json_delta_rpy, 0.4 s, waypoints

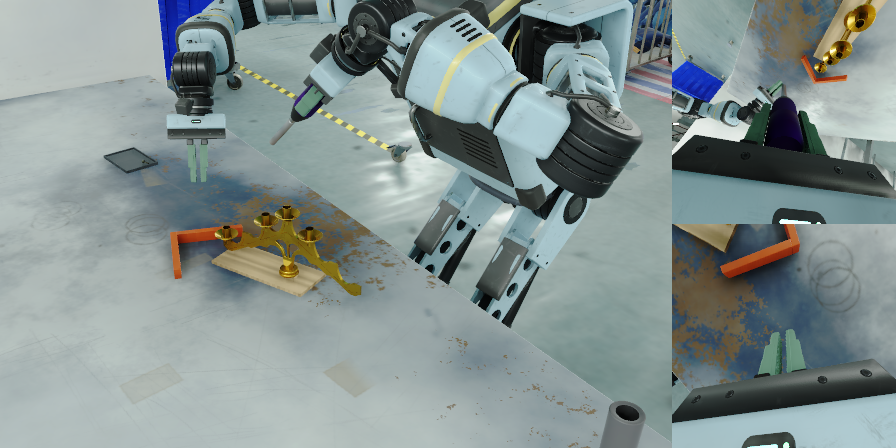R 511 -237 827, 19 34 -92, 91 -42 3, 8. L 443 87 1068, 11 -70 -70, 88 40 -26, 36. Base. Camera 1000 1012 1442, -48 -73 -48, -84 54 1

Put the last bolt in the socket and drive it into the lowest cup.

{"right": {"position": {"x": 13.0, "y": -145.0, "z": -3.6}, "rotation": {"roll": 0.5, "pitch": 1.6, "yaw": 24.0}, "grip": 0.08}, "left": {"position": {"x": 0.2, "y": 0.3, "z": 0.5}, "rotation": {"roll": -0.1, "pitch": 0.1, "yaw": 0.0}, "grip": 0.00}, "base": {"forward": 0.0, "left": 0.1, "turn_left": 0.0}}
